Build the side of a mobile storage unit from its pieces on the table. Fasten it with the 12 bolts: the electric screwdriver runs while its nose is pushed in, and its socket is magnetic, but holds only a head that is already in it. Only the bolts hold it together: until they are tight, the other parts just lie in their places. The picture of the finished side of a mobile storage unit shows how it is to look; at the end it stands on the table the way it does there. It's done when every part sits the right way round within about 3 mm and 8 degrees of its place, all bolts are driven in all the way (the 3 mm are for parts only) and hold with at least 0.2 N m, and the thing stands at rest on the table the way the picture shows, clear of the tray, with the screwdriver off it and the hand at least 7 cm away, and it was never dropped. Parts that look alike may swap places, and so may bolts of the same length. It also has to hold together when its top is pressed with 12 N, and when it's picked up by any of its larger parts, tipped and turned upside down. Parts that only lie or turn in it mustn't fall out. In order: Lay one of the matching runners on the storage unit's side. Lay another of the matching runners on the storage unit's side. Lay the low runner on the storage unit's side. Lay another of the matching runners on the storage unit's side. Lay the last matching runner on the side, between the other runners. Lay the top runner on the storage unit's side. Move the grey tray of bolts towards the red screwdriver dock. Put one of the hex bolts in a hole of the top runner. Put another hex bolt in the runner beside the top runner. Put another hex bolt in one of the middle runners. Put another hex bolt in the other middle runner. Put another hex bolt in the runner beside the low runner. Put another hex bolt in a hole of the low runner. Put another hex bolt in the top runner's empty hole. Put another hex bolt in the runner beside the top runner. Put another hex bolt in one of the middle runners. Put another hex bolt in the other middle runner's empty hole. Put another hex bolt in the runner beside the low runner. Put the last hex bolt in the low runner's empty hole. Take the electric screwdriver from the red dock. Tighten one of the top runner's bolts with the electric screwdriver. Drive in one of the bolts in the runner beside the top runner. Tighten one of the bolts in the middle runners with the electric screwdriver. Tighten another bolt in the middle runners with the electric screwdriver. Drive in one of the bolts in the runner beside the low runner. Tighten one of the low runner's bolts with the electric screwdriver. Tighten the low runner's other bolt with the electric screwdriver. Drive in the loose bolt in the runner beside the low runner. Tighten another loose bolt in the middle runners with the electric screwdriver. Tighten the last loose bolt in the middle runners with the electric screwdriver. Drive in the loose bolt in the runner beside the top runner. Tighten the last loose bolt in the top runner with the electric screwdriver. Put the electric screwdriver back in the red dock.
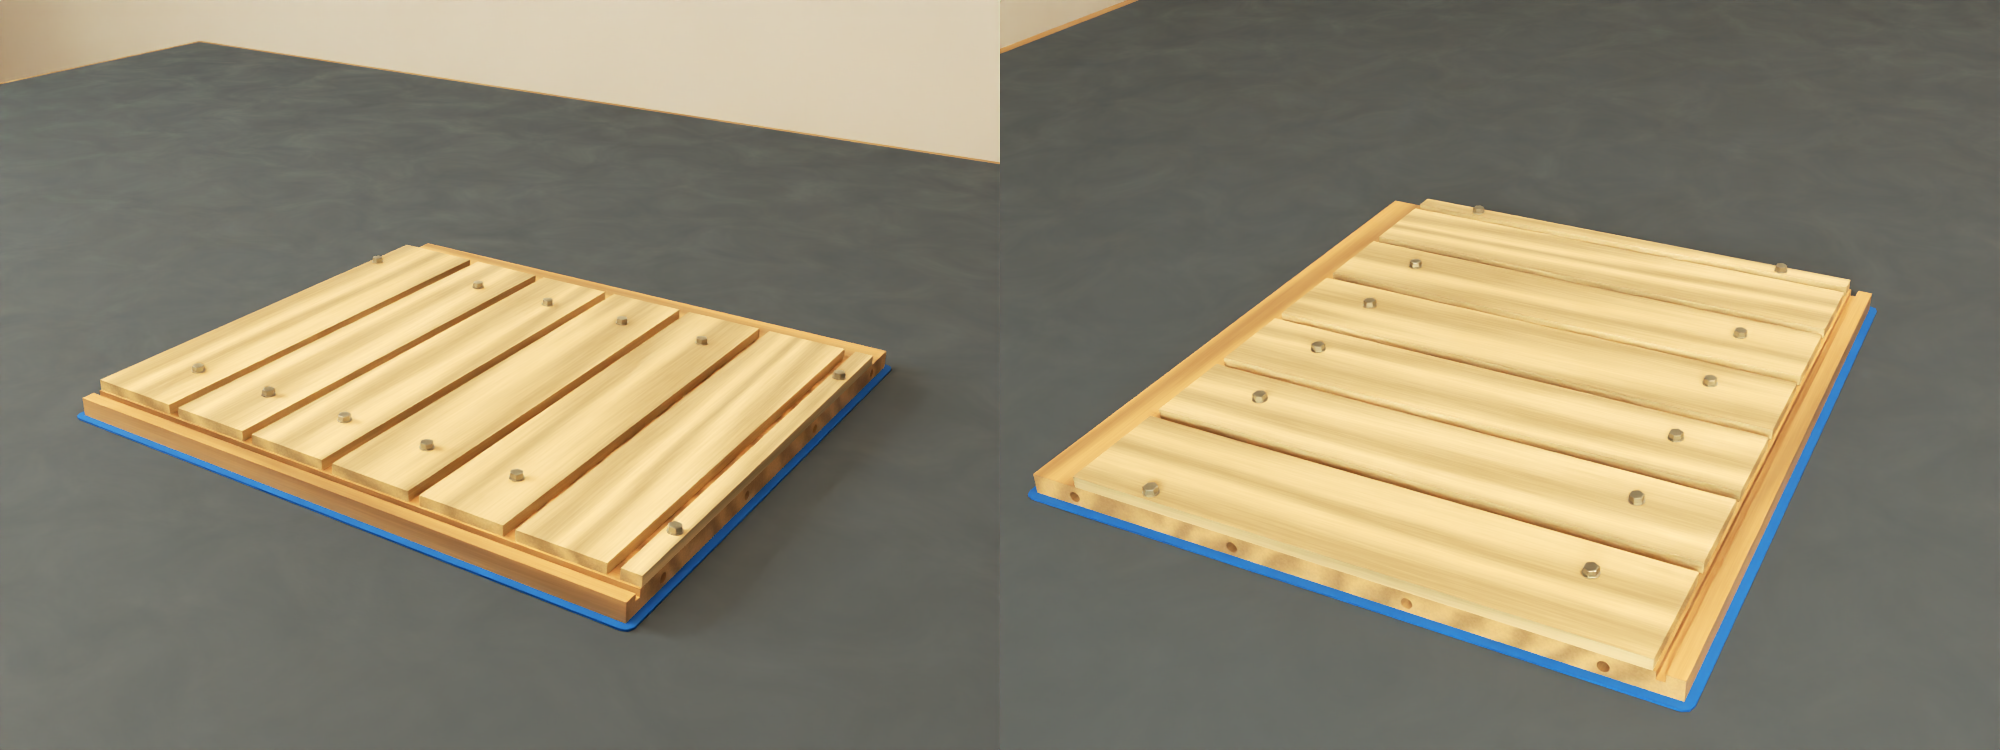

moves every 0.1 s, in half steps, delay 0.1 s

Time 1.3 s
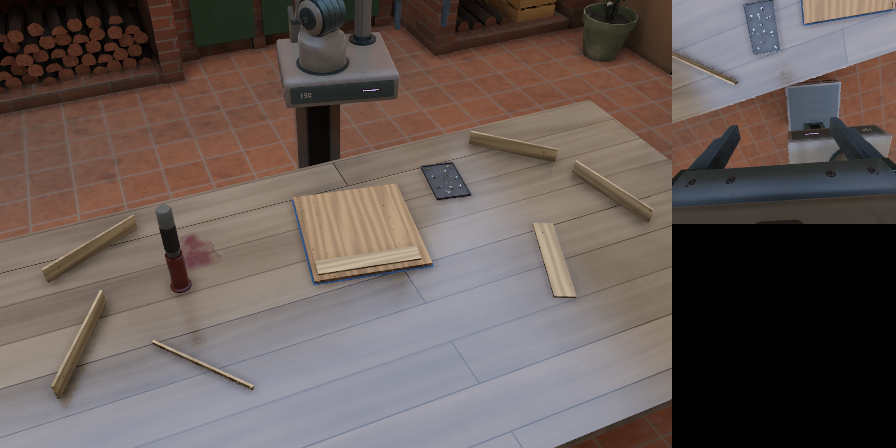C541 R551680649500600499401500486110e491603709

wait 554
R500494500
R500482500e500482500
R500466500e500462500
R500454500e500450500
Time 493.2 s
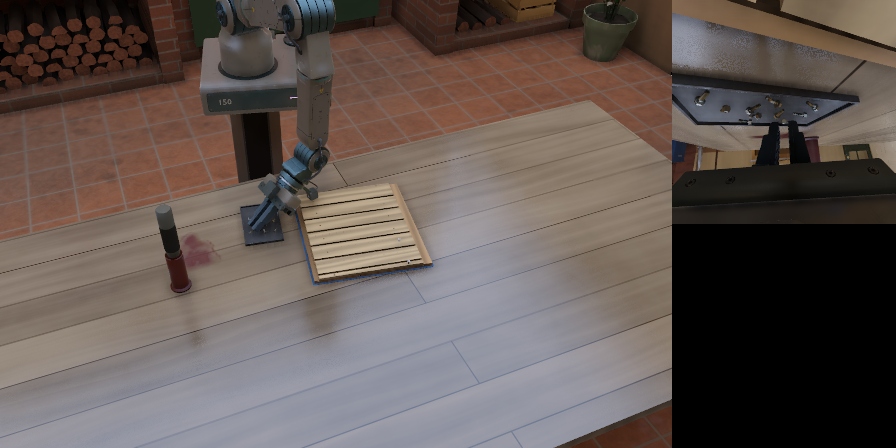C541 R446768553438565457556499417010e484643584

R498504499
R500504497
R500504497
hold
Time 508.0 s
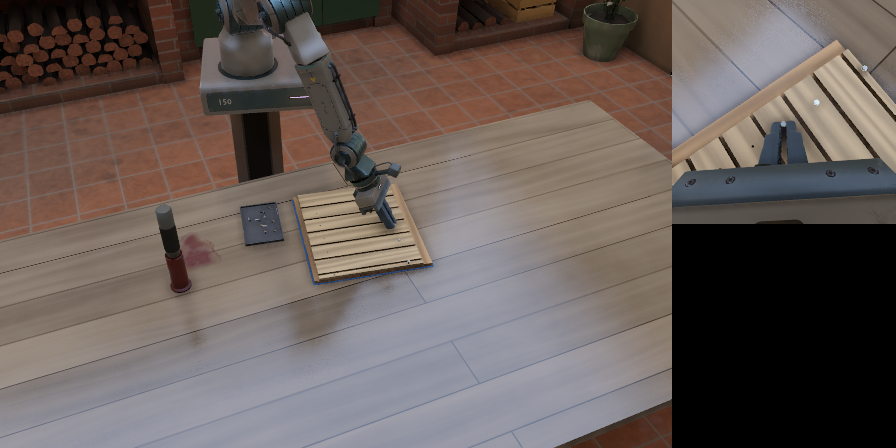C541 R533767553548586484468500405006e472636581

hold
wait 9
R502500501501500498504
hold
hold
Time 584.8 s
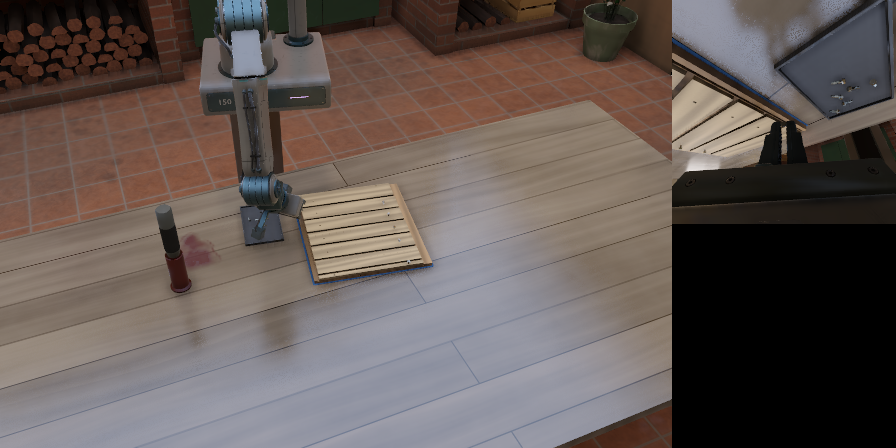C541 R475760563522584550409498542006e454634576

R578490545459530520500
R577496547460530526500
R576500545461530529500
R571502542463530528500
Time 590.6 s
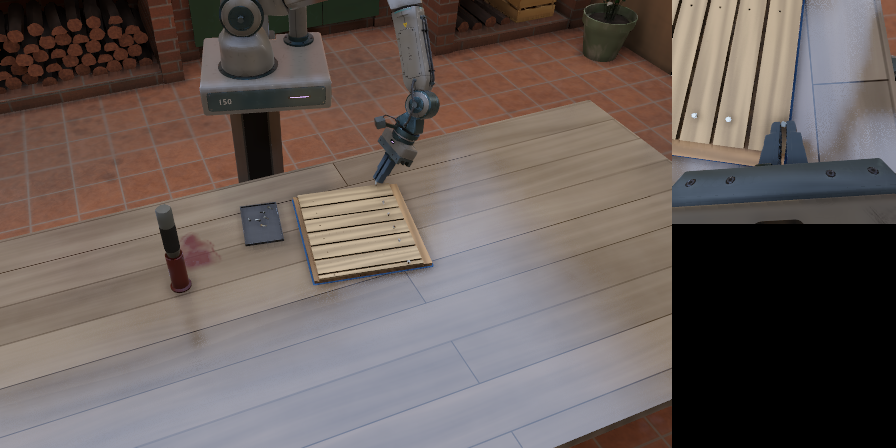C541 R525764597453586480461500592006e529646660

R499504502
R500504503
R502504501
R500504500
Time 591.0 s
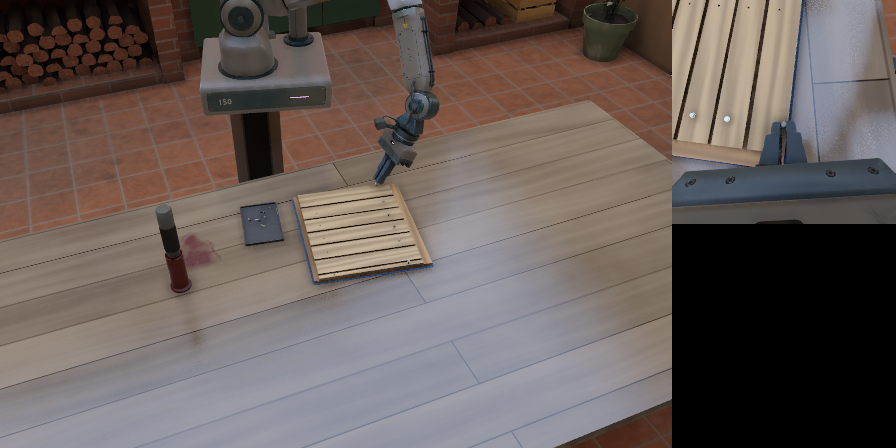C541 R526765597453586480461500592005e529647660

hold
R498502499
hold
R500502500
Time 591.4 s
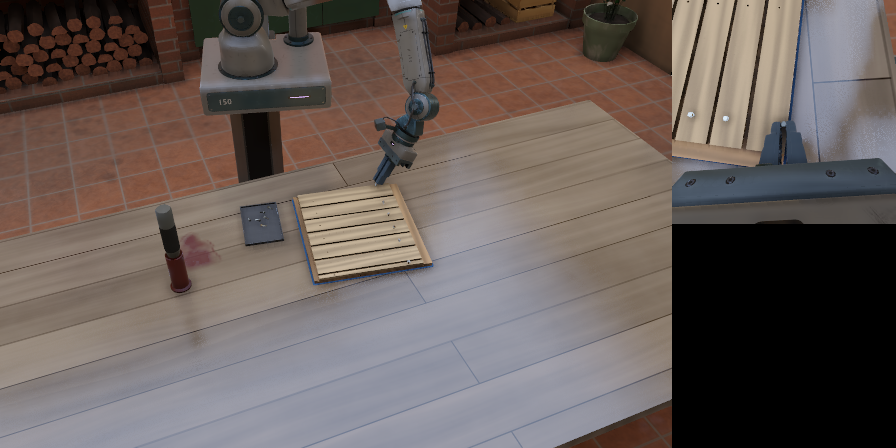C541 R525765597453586480461500592005e529647660

hold
R500504500
hold
R500506500
hold
R500508500
R500510500
R500500500500500500500
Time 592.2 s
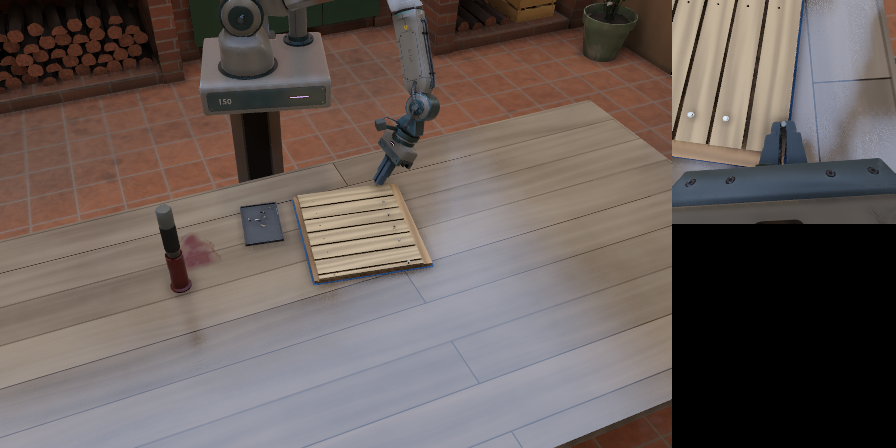C541 R526765597453586480461500592005e529648660

hold
hold
hold
hold
hold
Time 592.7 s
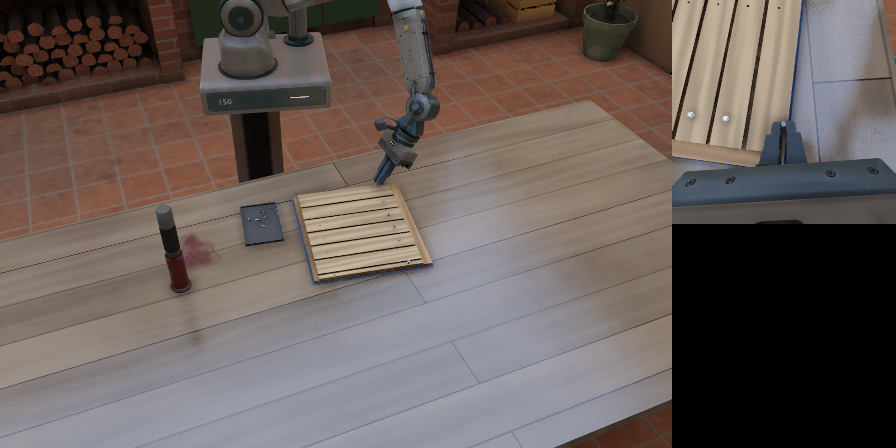C541 R526765597453586480461500592005e529647660

hold
hold
hold
hold
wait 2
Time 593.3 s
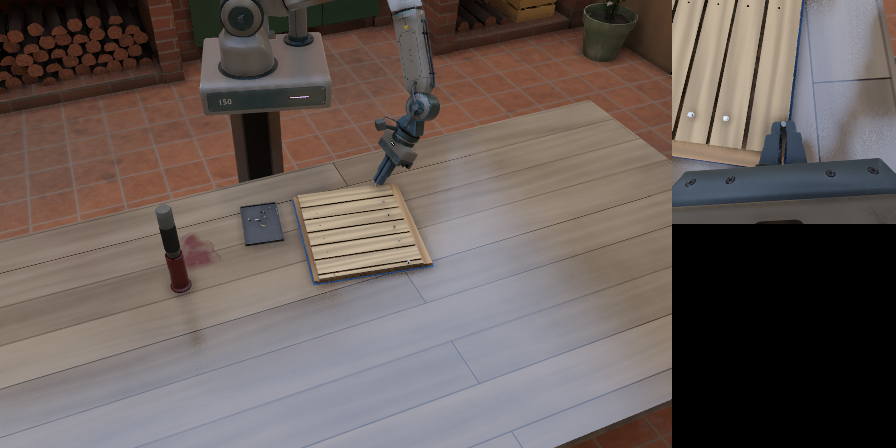C541 R526765597453586480461500592005e529647660

hold
hold
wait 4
R502500501501500498500
hold
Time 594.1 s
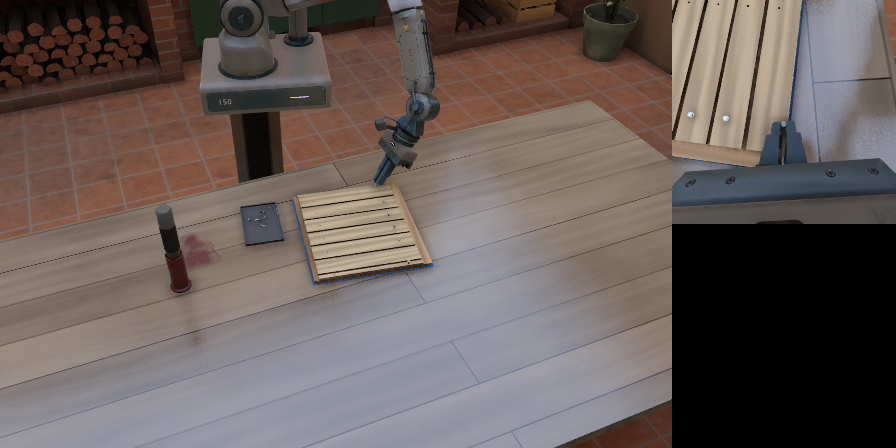C541 R526765597453586480461500592005e529647660

R502500501
R502500501
hold
hold
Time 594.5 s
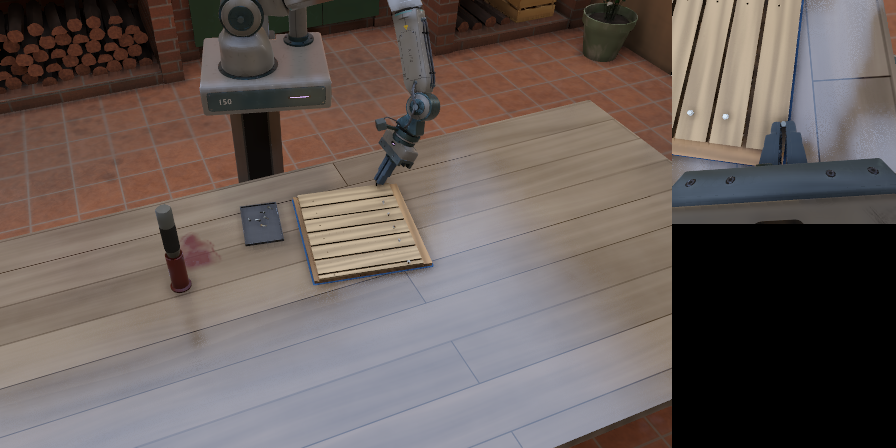C541 R526765598453586480461500592005e529647660

hold
R500502500
hold
R500504500
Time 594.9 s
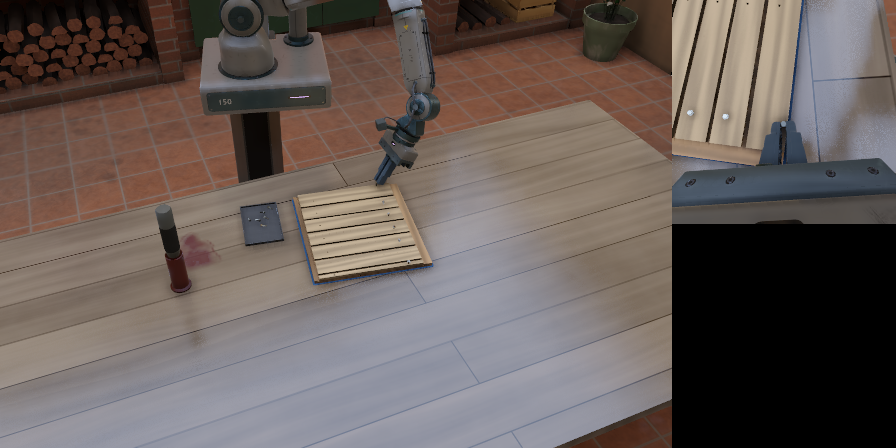C541 R526765597453586480461500592005e529647660

R500504500
R500504500
hold
hold
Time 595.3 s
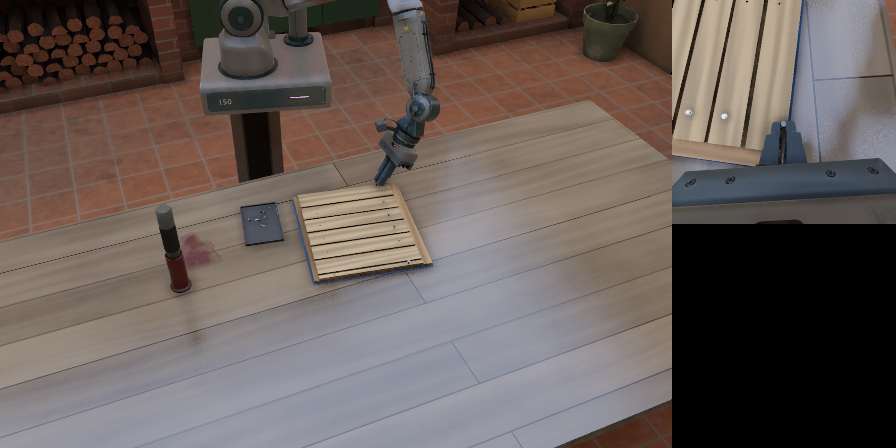C541 R526766597453586480461500592005e529648660

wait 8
R500500500
R500502500
R500504500
R497504500
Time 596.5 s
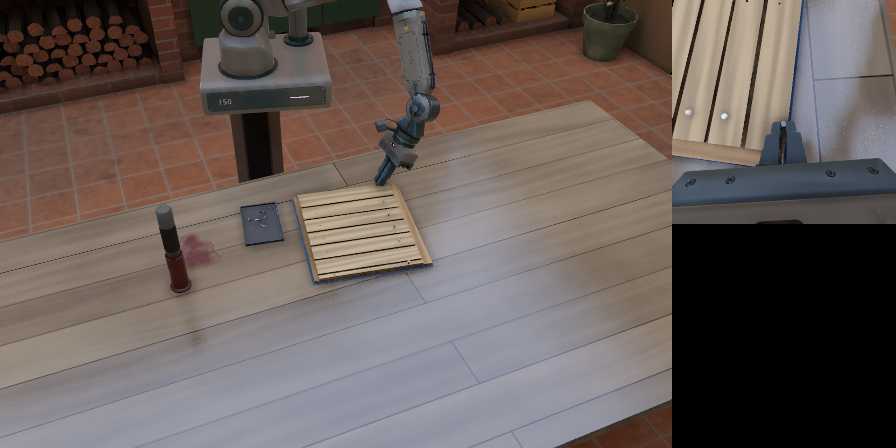C541 R526766597453586480461500592005e529648660

R497504500
hold
hold
R500504500500500500500
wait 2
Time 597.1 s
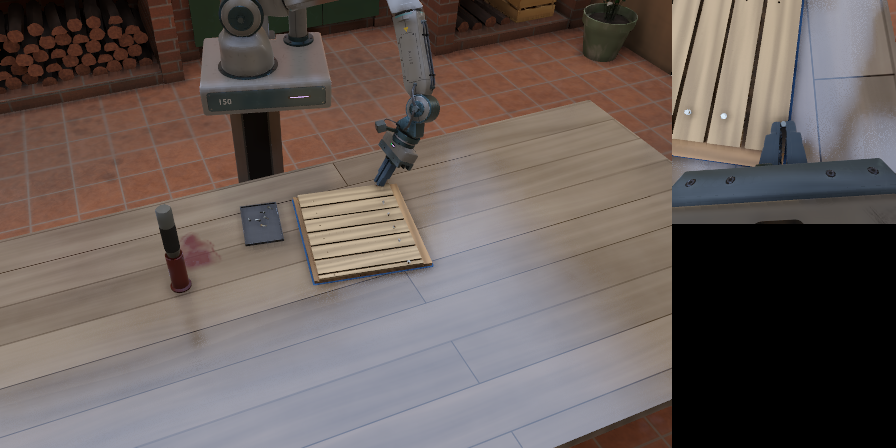C541 R526767597453586480461500592005e529648660

hold
hold
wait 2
R497504500500500500514
R497504500500500500505
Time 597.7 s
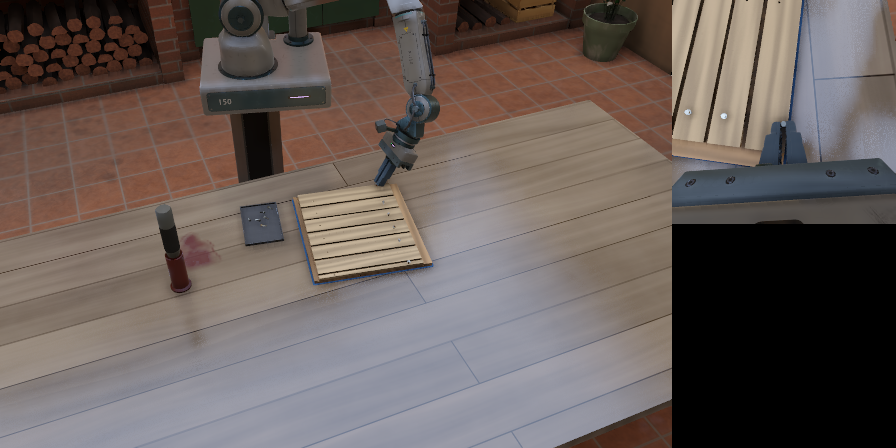C541 R526767597453586480461500592005e529648660

hold
hold
hold
hold
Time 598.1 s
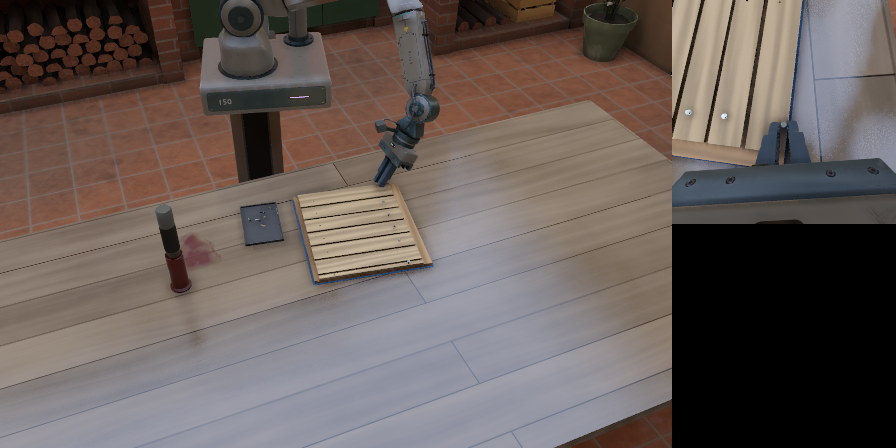C541 R526767597454586480461501592011e529648660

hold
hold
hold
hold
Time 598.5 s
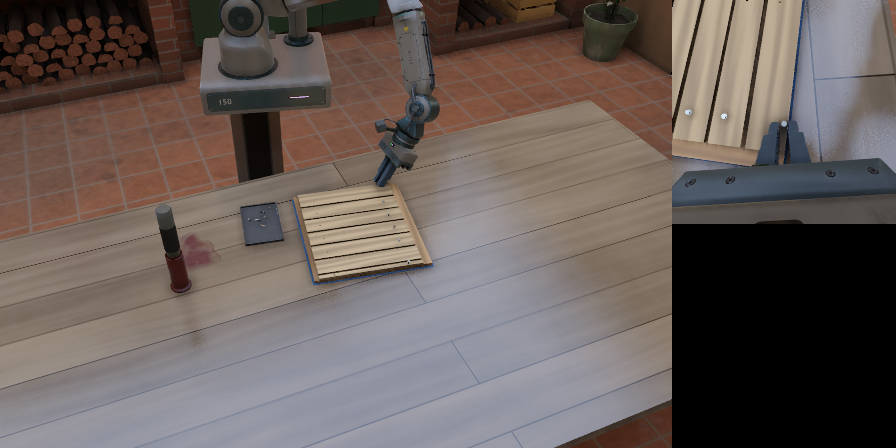C541 R526767597454586480461501592011e529648660

hold
hold
hold
hold
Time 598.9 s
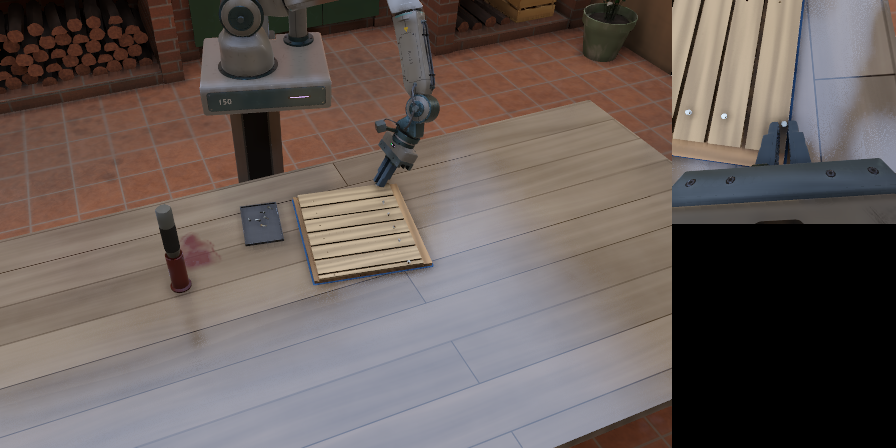C541 R526767597454586480461501592011e529648660

hold
hold
hold
hold
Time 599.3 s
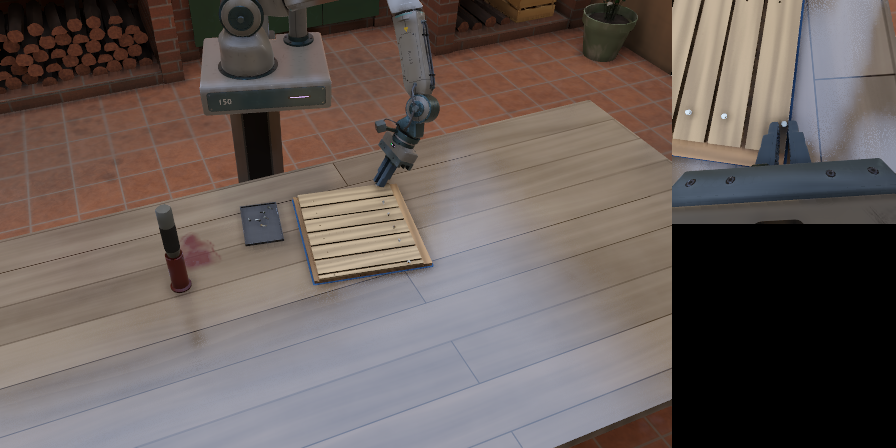C541 R526767597454586480461501592011e529648660

hold
hold
hold
hold
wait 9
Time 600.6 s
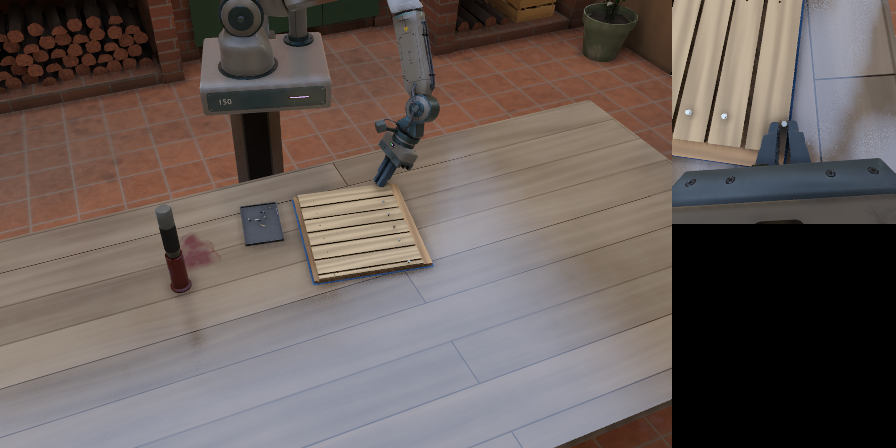C541 R526767597454586480461501592011e529648660

hold
hold
hold
hold
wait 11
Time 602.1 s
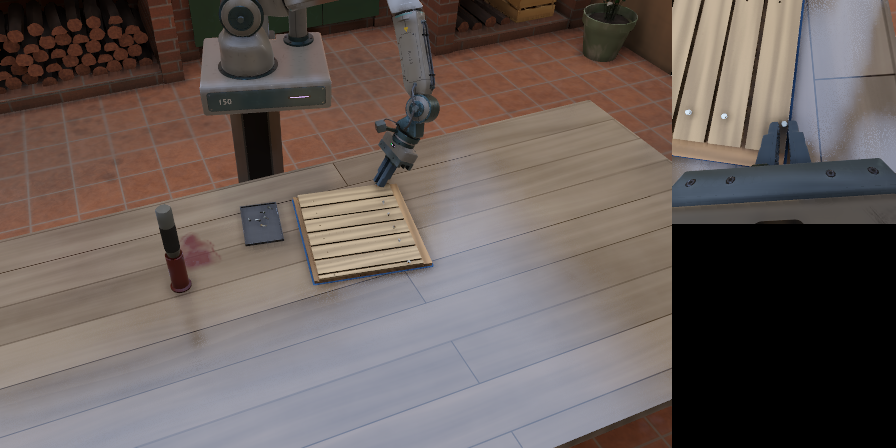C541 R526767597454586480461501592011e529648660

hold
hold
hold
hold
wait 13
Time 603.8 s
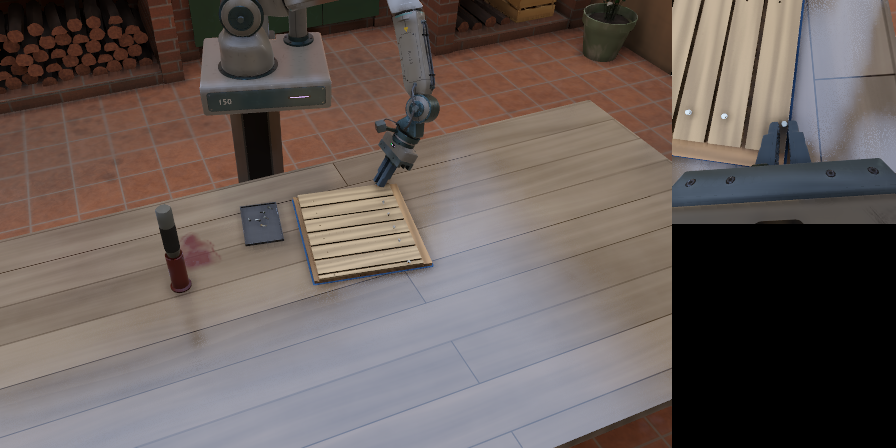C541 R526767597454586480461501592011e529648660

hold
hold
hold
hold
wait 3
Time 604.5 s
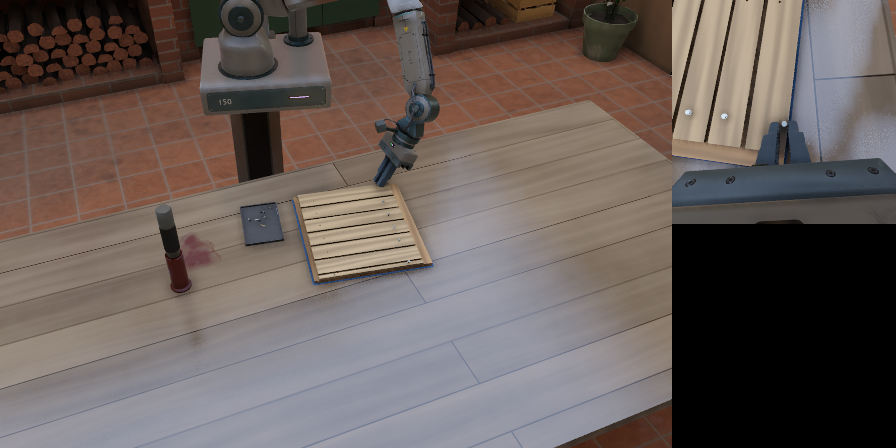C541 R526767597454586480461501592011e529648660

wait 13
R499502502
R497498500
R491490499502502497500
R478480497504506491500
R460476494508514481500
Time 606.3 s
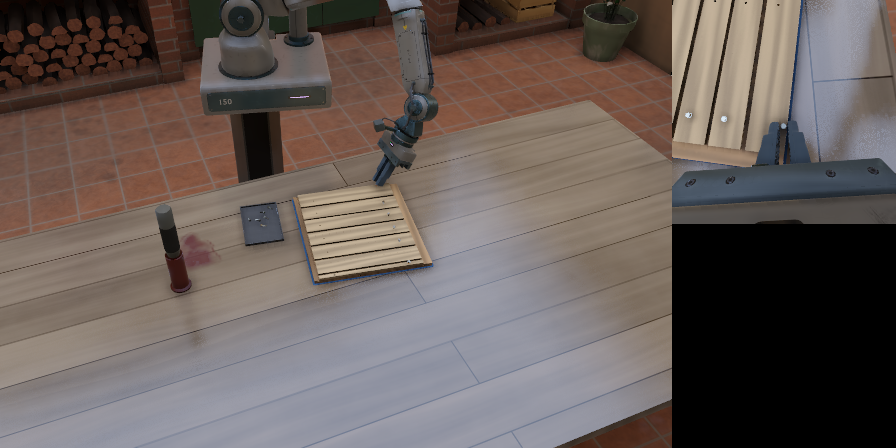C541 R524765597456588482463501593010e528644658

R444478490511520471500
R429484487512524462500
R419488487511526459500
R426490487509524462500
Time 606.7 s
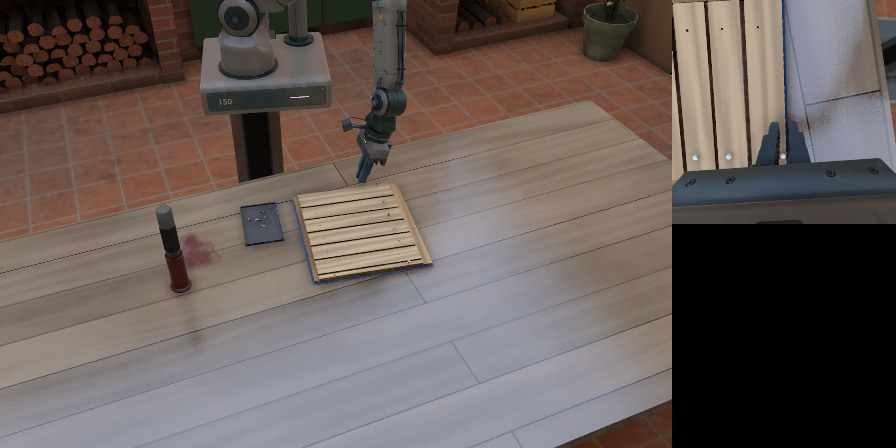C541 R509761595478597495480500598010e515625635

R444494490506520470500
R455496491503516475500
R458496490503514478500
R456496489503514478500
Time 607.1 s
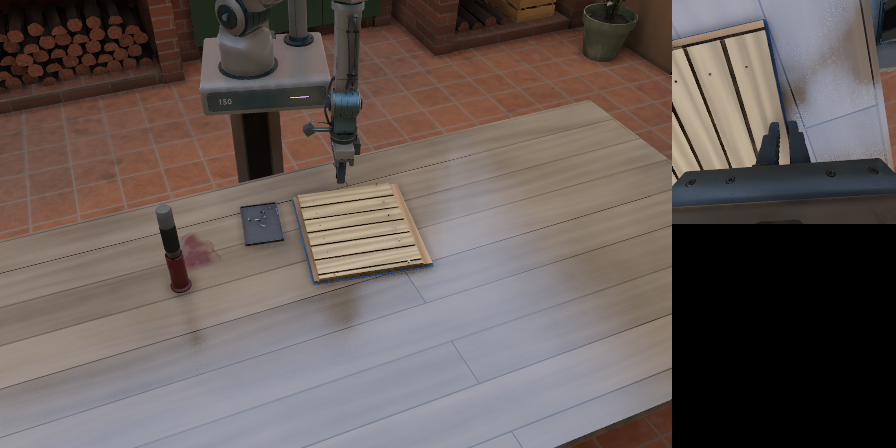C541 R499760593498600500493500600010e493615609

R456496489502514480500
R459496489500514478500
R462496488500514478500
R459494486500514478500
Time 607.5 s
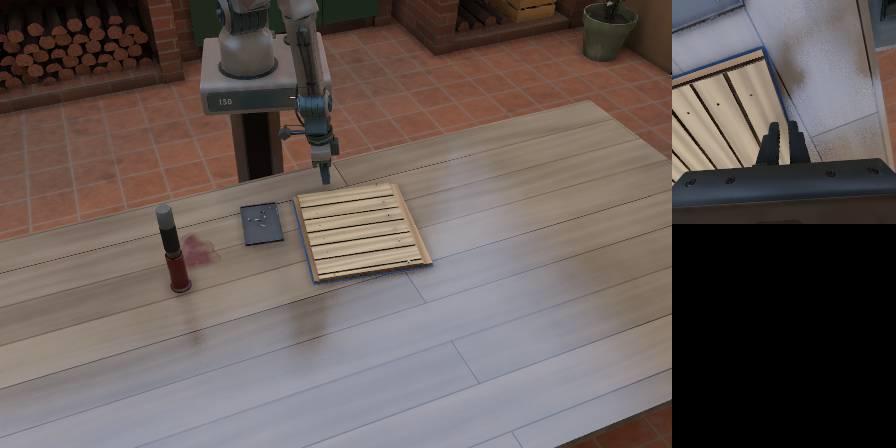C541 R490759590513599500503500600010e462615590

R453496487500514476500e340526450
R449498489498516472500
R445498488496518471500e322544479
R437500485496520471500
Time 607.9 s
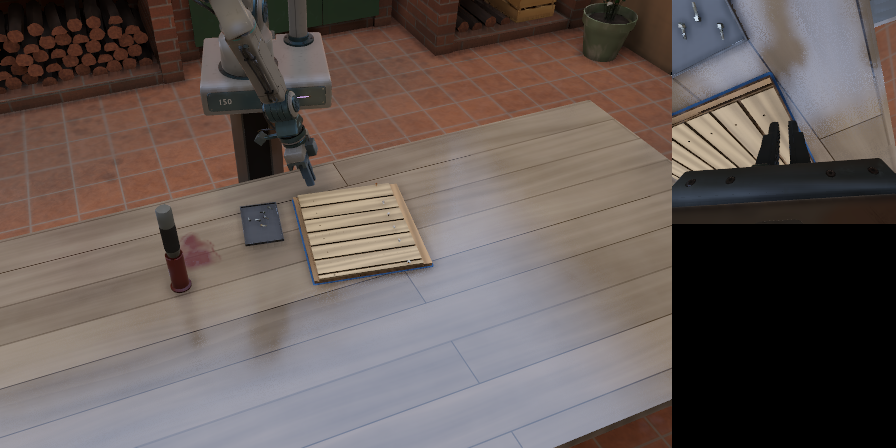C541 R479758587532595495515500599010e426622582

R434504483494522467500e301566520
R427506479492524463500e292580547
R422510475489526460500e289596579
R422514475487526459500e297612612
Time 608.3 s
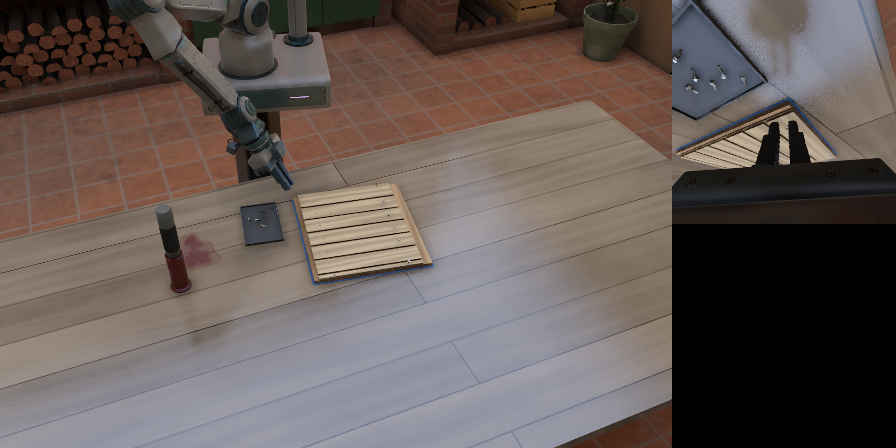C541 R464759583554582482532500595010e383638591

R426522480486524464500
R434528486486520471500
R457522492491514482500
R478512497494506491500
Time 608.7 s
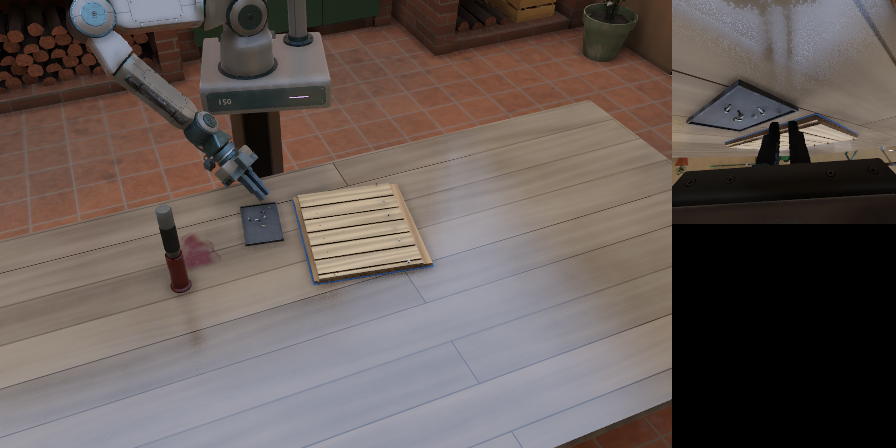C541 R451764580567567467545499589010e353663618

R494506498498502496500
R498502499
hold
hold
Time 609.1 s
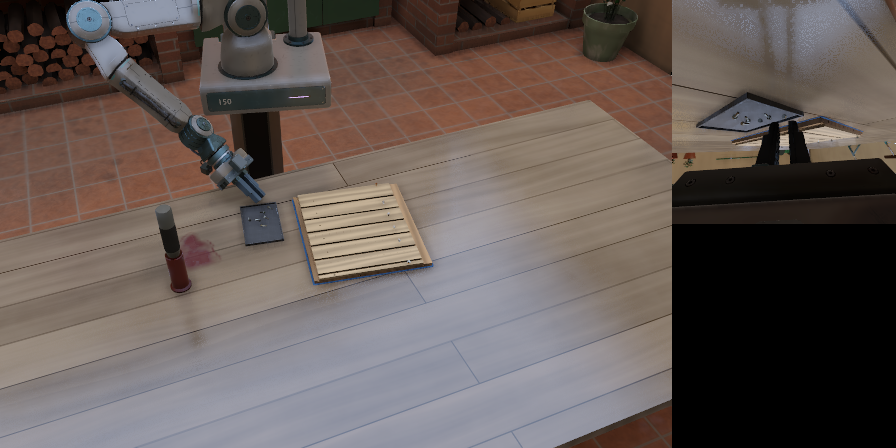C541 R450765579568565465546499589010e351666622

hold
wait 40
R500502500
R504504498500496500500
R508504496500492500500
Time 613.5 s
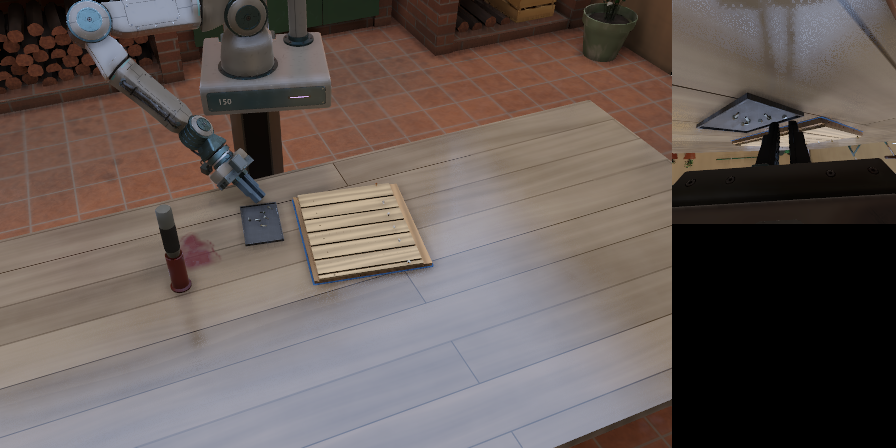C541 R450765579568565466545499589010e351666621

R511506495500490500500
R513508495500490500500
R515508493500488500500
R513506492500488500500
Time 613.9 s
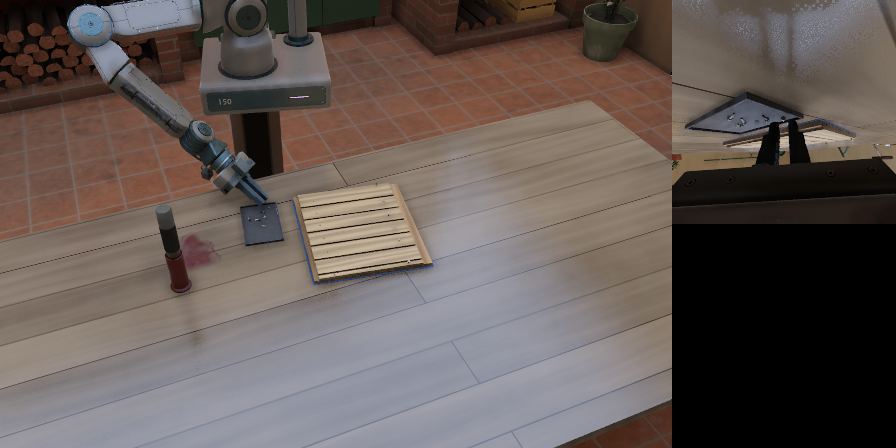C541 R453767578570565472538499593010e352668619

R511504495500490500500
R507504497500494500500
R504506498
R504508498
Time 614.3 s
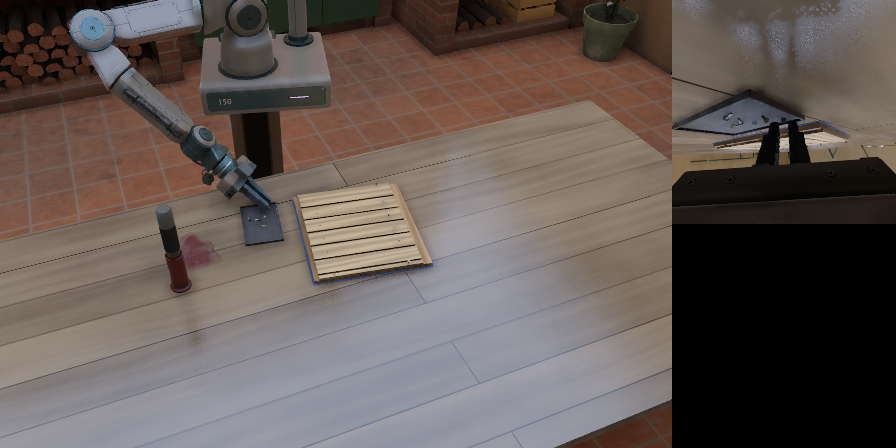C541 R455768577572565475533499594010e353670617

R503508500
hold
R501504498
hold
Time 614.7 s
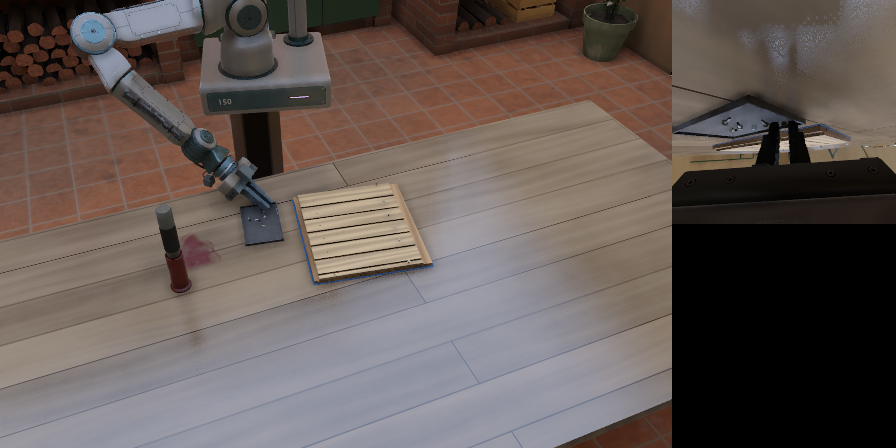C541 R455769577572565475533499594010e353671616

R501504498
R501504498500500500496
hold
R501504498502500501497
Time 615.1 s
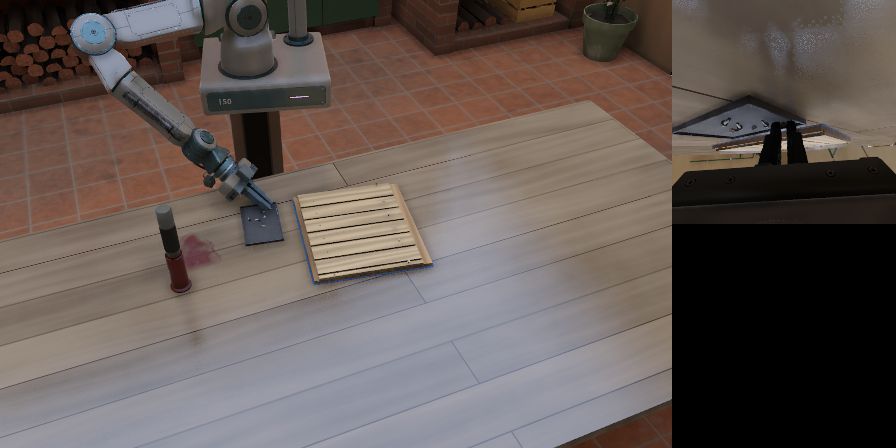C541 R455769577572565475533499594006e353672616

hold
hold
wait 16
R498502499
R500498497500500503500
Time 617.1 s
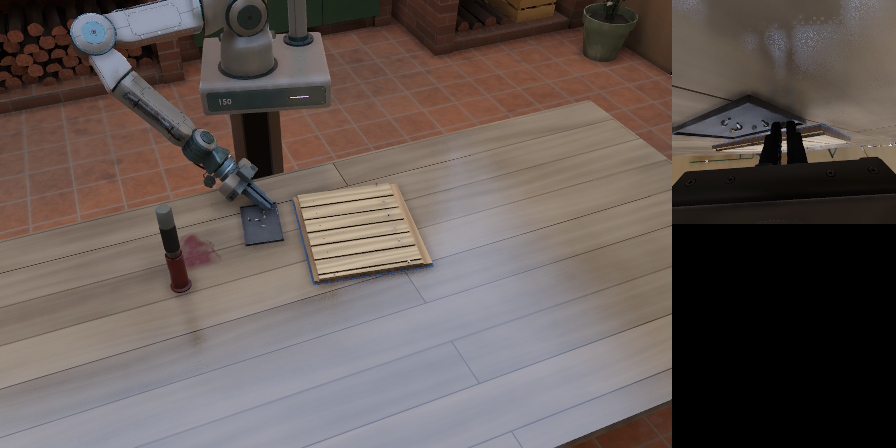C541 R455769576572565476533499594006e353671616

R506486492501498506500
R513472485502496511500
R523464470507492522500
R535462454510488531500
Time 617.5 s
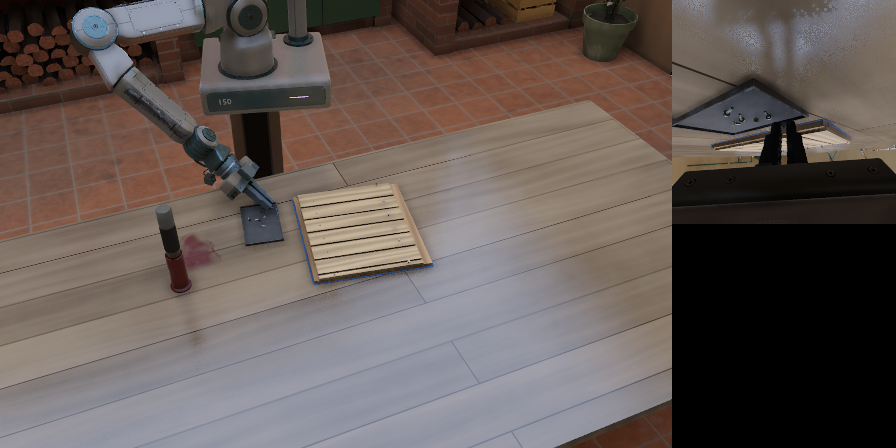C541 R457765574568570478531499595006e363656604

R546470442511484537500
R551482438510482541500
R550492435509484543500
R551496431508484545500
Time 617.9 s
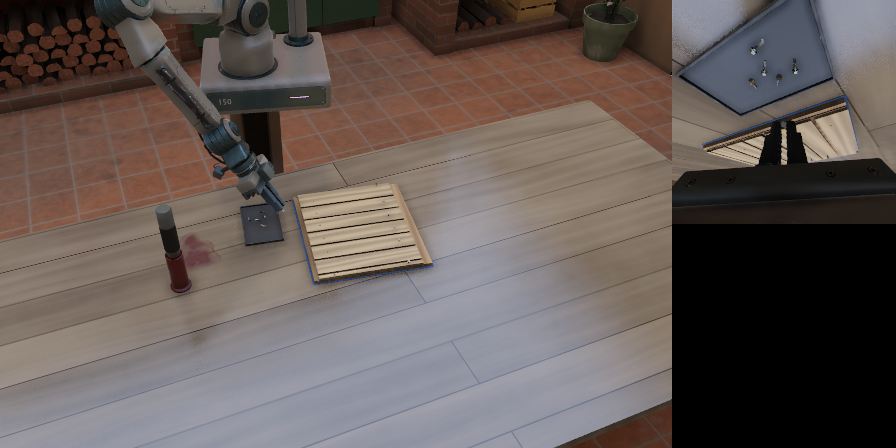C541 R467760561547588492519499598006e403631583

R553500427504482547500e707456469
R555500424503480548500
R551500423502482550500
R546500427502482550500
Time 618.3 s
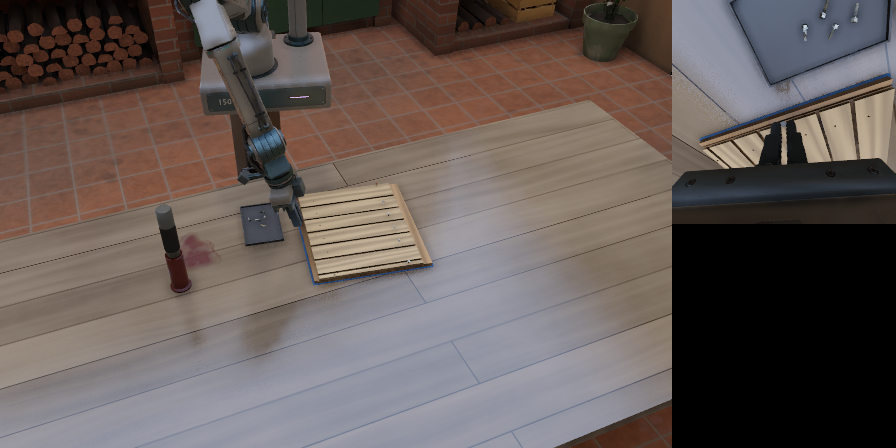C541 R479759546516599500506499600006e444626579

R543502428499480550500
R543502425497480549500
R544504423495482550500e613584503
R545508422495482550500
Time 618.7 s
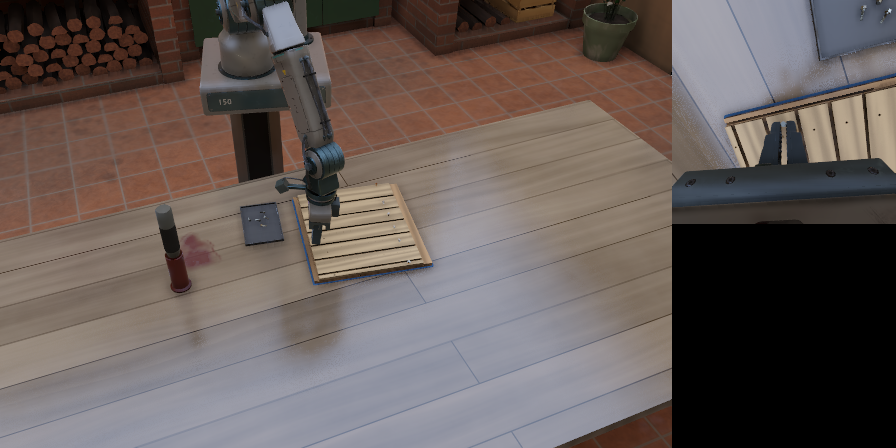C541 R489759529480598499492500600006e472638580

R539514430494484544500
R532520444493486534500
R516522463496490524500
R504520481498494513500
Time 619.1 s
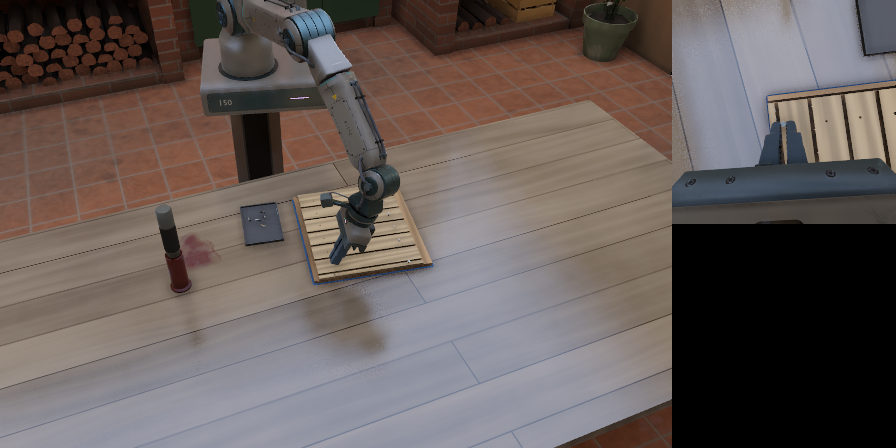C541 R498761516454588491482500598006e487660581

R499516492498498506500
hold
hold
hold
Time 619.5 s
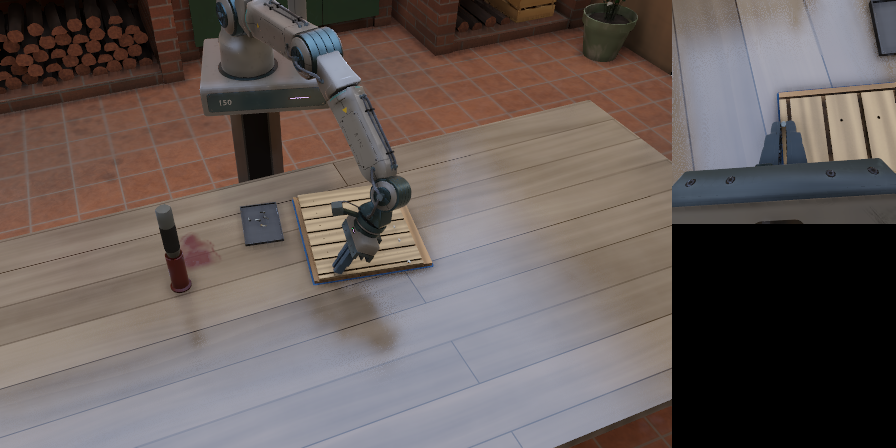C541 R498764514450586490480500598005e488664581

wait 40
R500500500
hold
R500502500
R500504500
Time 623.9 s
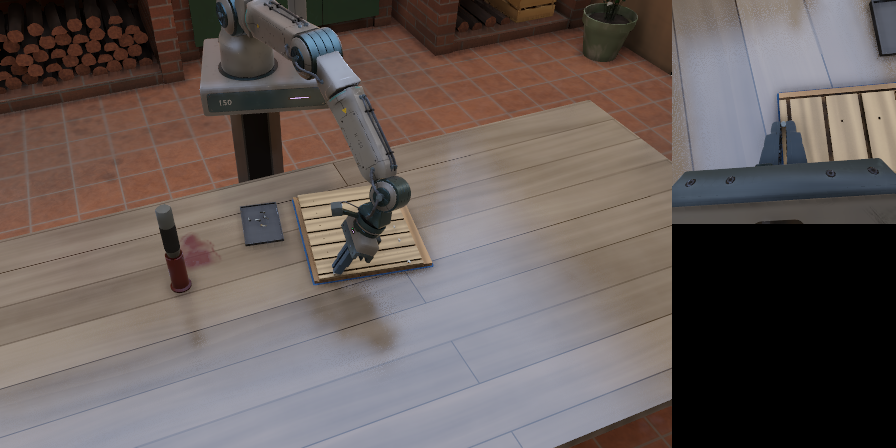C541 R498764514450586490480500598005e488664581

R500504500
R501504498
hold
R500502500
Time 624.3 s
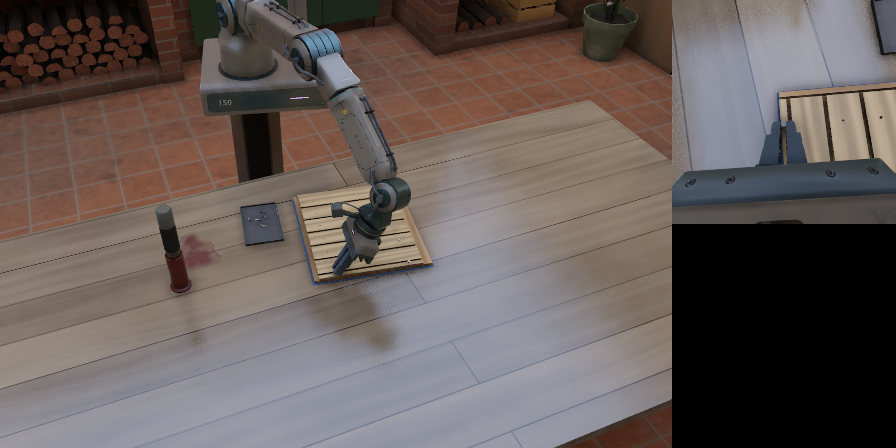C541 R498765514450586490480500598005e488665581

hold
R499502502
R500502503
R500504503
hold
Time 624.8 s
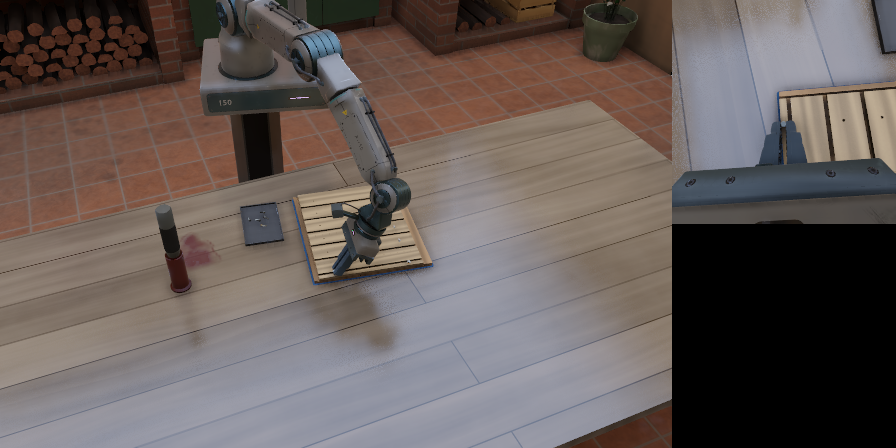C541 R498765514450586490480500598005e488665581

hold
R500502500
R500504500
hold
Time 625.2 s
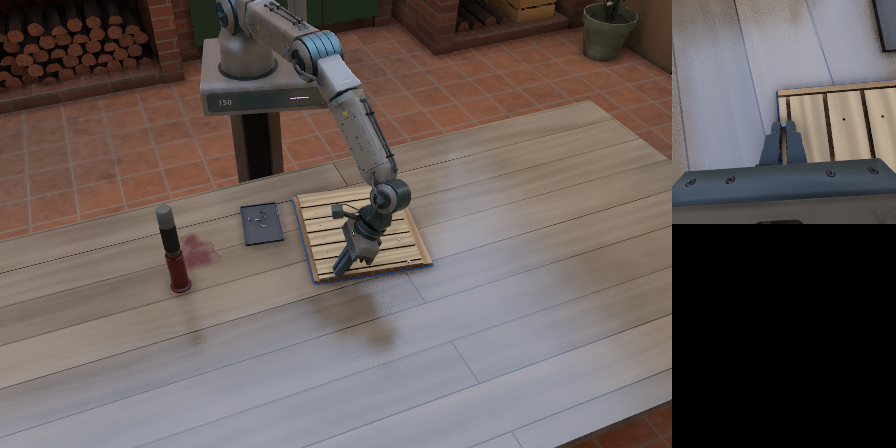C541 R499766514450586490480500598005e488666581

hold
R499500502
hold
hold
